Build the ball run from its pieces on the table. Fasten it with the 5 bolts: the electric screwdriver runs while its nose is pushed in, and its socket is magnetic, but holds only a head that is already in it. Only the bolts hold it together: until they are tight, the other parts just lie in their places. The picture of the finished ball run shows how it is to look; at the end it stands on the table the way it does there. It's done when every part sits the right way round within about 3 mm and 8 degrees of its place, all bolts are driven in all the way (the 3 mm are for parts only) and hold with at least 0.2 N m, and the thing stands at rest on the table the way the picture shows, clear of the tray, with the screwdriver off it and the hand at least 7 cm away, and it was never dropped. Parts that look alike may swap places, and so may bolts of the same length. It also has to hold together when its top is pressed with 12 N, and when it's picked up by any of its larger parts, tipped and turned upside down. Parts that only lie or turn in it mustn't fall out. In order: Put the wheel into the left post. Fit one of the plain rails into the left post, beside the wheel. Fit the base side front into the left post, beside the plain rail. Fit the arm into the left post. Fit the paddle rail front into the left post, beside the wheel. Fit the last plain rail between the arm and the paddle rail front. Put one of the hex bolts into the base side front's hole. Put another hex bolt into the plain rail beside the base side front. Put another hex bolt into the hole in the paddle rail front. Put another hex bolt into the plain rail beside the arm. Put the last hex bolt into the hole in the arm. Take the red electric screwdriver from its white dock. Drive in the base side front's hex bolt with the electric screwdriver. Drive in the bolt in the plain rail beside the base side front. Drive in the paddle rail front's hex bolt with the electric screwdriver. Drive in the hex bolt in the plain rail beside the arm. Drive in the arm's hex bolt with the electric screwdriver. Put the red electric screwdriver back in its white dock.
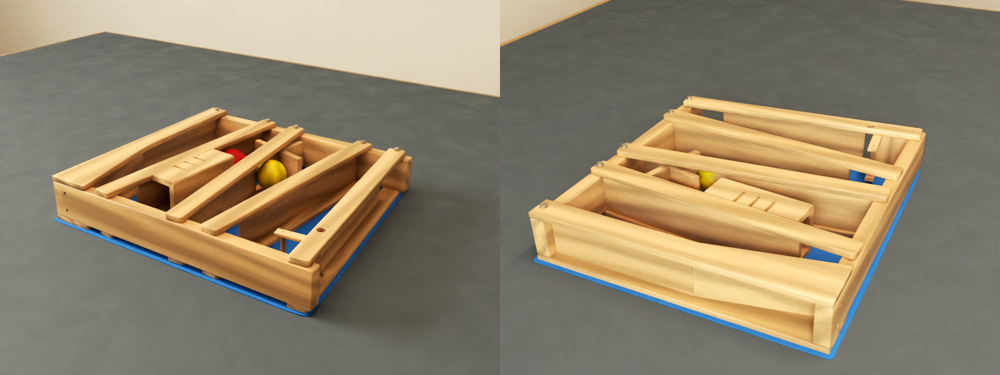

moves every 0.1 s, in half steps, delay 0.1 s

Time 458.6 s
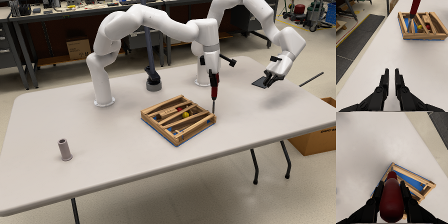C532 R550647551514599494464500407034e439584588 L621662575436560453440499580012e580572649

R497514505
R497514505
R497514505
R495516505
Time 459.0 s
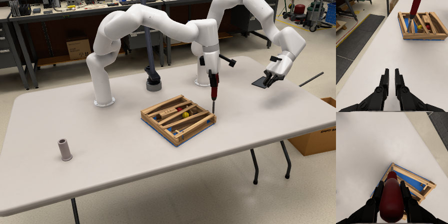C532 R550647552515599494464499407034e439583588 L621662575436560453440499580012e580572649

R494516503
hold
R496518501
R496518501
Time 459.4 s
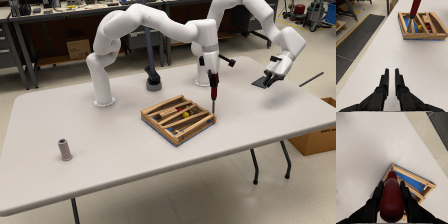C532 R550647552515599494464500407034e438583588 L621662575436560453440499580012e580572649

R496518501
R498518500
R500518500
R500520502
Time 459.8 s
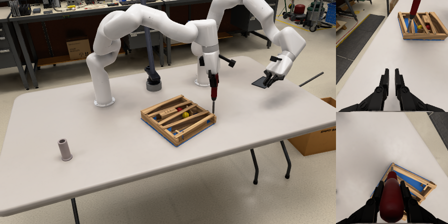C532 R550647551515599494464500407034e438583588 L621662575436560453440499580012e580572649

hold
hold
R499516504
hold
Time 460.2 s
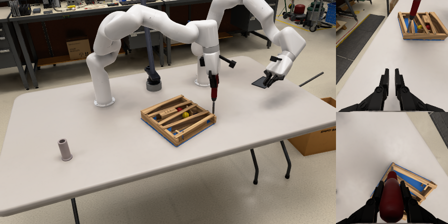C532 R550648552514599495464500407034e439584587 L621662575436560453440499580012e580572649

R496516503
hold
R496516501
R498518500
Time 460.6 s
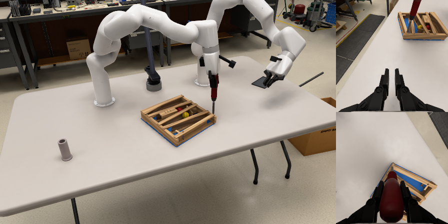C532 R550648552515599494464500407034e439583588 L621662575436560453440499580012e580572649

hold
hold
hold
hold
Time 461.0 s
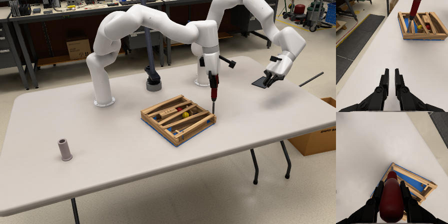C532 R550648552515599494464500407034e439583588 L621662575436560453440499580012e580572649

R496518503
hold
hold
R498518500
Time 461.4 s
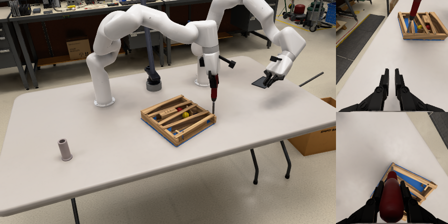C532 R550648552515599494464500407034e439583588 L621662575436560453440499580012e580572649

hold
hold
hold
R498518502
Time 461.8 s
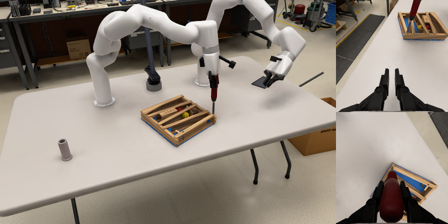C532 R550649552515599494464500407034e439583588 L621662575436560453440499580012e580572649

hold
hold
R496518503
hold
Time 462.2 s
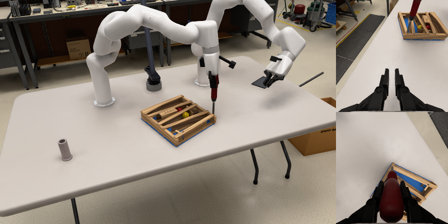C532 R550649552515599494464500407034e439583588 L621662575436560453440499580012e580572649

hold
R498518500
hold
hold
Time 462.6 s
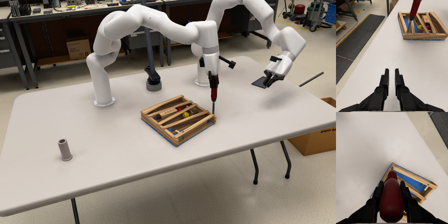C532 R550649552515599494464500407034e439583588 L621662575436560453440499580012e580572649

hold
R496518503
hold
hold
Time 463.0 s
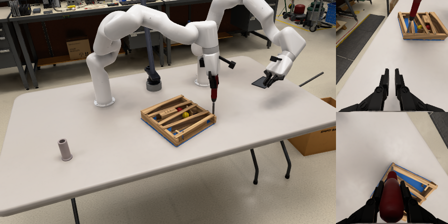C532 R550649552515599494464500407034e439583588 L621662575436560453440499580012e580572649

hold
hold
hold
hold
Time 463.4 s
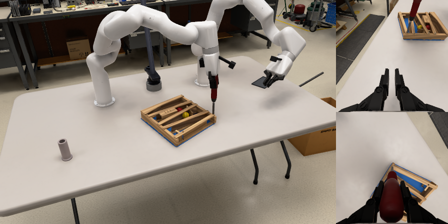C532 R550649552515599494464500407034e439583588 L621662575436560453440499580012e580572649

R498518502
hold
hold
hold
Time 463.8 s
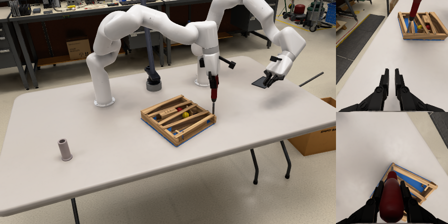C532 R550649552515599494464500407034e439583588 L621662575436560453440499580012e580572649

hold
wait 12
R500514500
R502506500
R504498499
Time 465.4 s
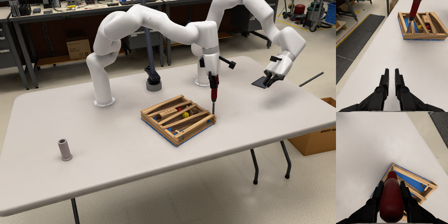C532 R550649552514599495464500407034e439583587 L621662575436560453440499580012e580572649

R504492501
R504490501
R502484502
R502482502
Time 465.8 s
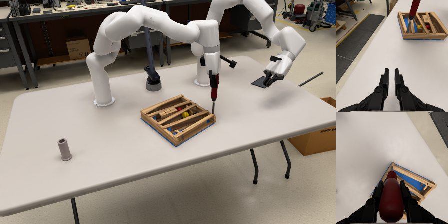C532 R550648552513599495464500407034e440585587 L621662575436560453440499580012e580572649

hold
R502490500
hold
hold
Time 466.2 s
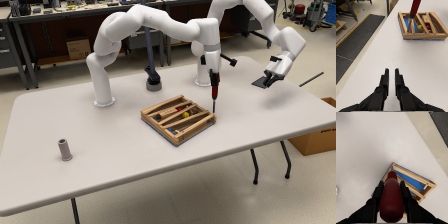C532 R551646552514599495464500407034e440585587 L621662575436560453440499580012e580572649

hold
hold
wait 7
R500490500
R500480502
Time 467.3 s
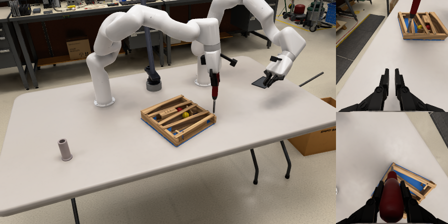C532 R551646552514599495464500407034e440585587 L621662575436560453440499580012e580572649

R500474502
R498474500
R488474492500504500500
R476464482500510500500
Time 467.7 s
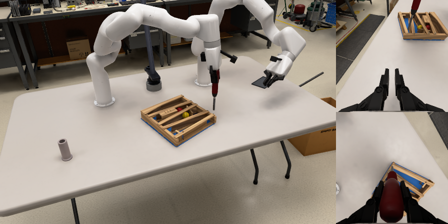C532 R550642552514599495464500407034e440584588 L621662575436560453440499580012e580572649

R458462469500516500500
R441468458502522500500
R425474449500528500500
R416476442500532500500
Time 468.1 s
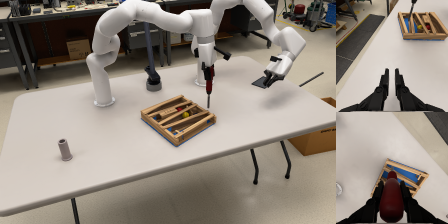C532 R541635545514599494452501412034e435580588 L621662575436560453440499580012e580572649

R410476441500532500500
R404478441500532502500
R404478442500532502500
R406478444500532500500
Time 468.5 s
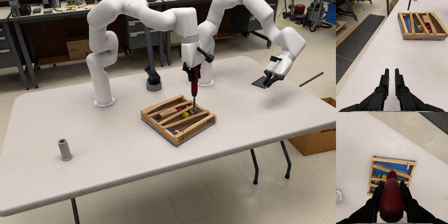C532 R522630533511599490433501426034e423573591 L621662575436560453440499580012e580572649

R406482444500534500500
R407488450502532500500
R406494456500532502500
R400498455500534502500
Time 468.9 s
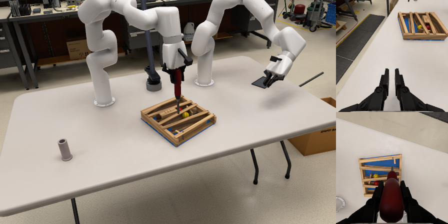C532 R502628522509599488417501444034e414568595 L621662575436560453440499580012e580572649

R403500459500532500500
R405500459500532500500
R403498457500532500500
R398494456500532502500
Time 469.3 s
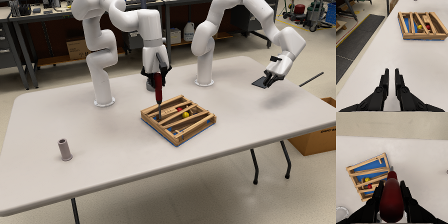C532 R482628513506599487406501465034e407566600 L621662575436560452440499580012e580572649

R397494458500532500500
R397496462500534500500
R393498463500534500500
R398498466500534500500
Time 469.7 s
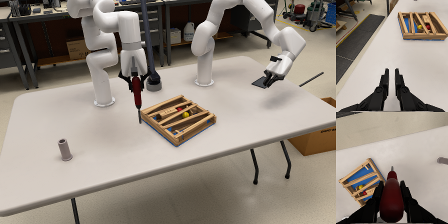C532 R460627504503599486401501489034e402565603 L621662575436560452440499580012e580572649

R399498470500534500500
R397500472500534502500
R391498473500534502500
R394496475500532500500
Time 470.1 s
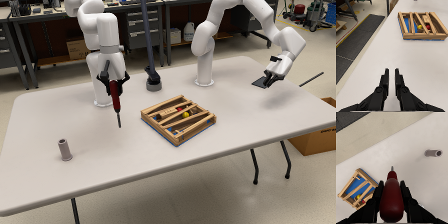C532 R438628497498599485401500514034e398564605 L621662575436560453440499580012e580572649

R396500477500534500500
R400500476500534500500
R401500480500534500500
R397498484500534500500
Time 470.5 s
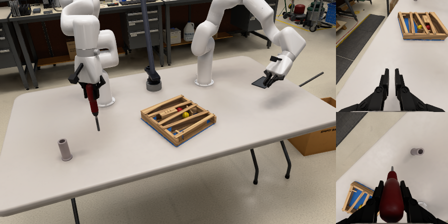C532 R416628492495599487407501538034e396564605 L621662575436560453440499580012e580572649

R396498489500534500500
R397496491500536500500
R403498492500534500500
R403502492500534502500
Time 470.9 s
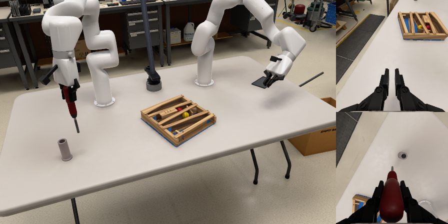C532 R395628490492599488420501560034e395564604 L621662575436560453440499580012e580572649

R416508495500528502500
R432510496498522500500
R461512497498512500500
R482510499500506500500
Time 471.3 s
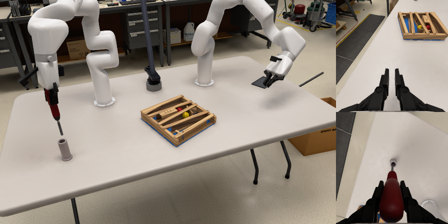C532 R378630489490599489433501574034e394565602 L621662575436560453440499580012e580572649

R498504498
hold
R500498500
hold
hold
R500498500
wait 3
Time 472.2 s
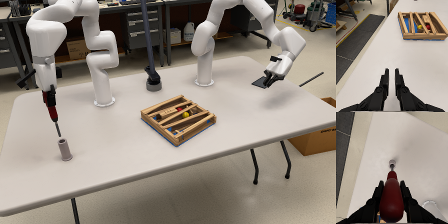C532 R377631489490599490434501575034e393565601 L621662575436560453440499580012e580572649

hold
R500506500
R500516500
R500534502
R502548502
R502560500
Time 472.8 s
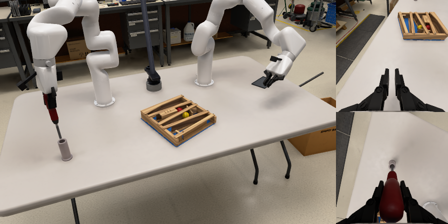C532 R377635489490599490434501575034e394565601 L621662575436560453440499580012e580572649

R499564496
R498564498
R498560500
R500544500
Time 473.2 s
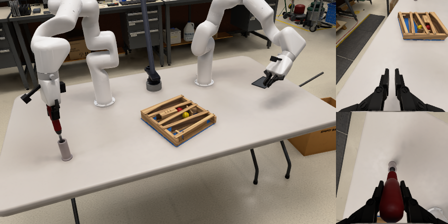C532 R377648488490599490433501575034e394565598 L621662575436560453440499580012e580572649

R500538502
R500526502
R500518500
R500514500
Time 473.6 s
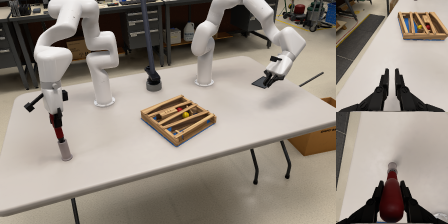C532 R377657488490599490433501575034e394566596 L621662575436560453440499580012e580572649

R500510500
R500504500
R500502500
hold
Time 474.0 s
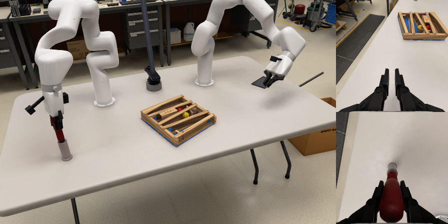C532 R377659488490599490433501575034e395566595 L621662575436560453440499580012e580572649

R500500500
hold
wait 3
R500502498
hold
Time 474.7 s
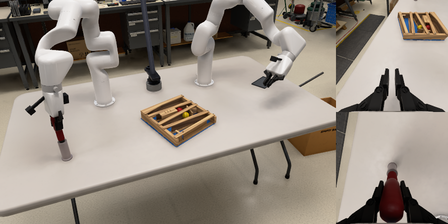C532 R377660489490599490433501575034e395566595 L621662575436560453440499580012e580572649

hold
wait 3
R500502498498502502524
hold
hold
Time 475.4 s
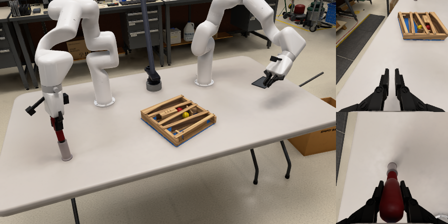C532 R377660488490599491434500575034e395566595 L621662575436560453440499580012e580572649

R500502500498500500500
hold
hold
R500496500
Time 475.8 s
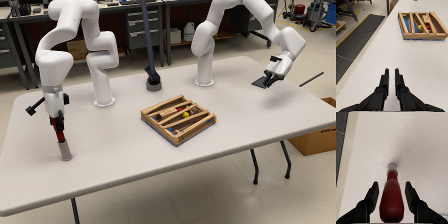C532 R377660488489599490434501575059e395566595 L621662575436560453440499580012e580572649

R500486500
R500470498
R502450498
R502434498
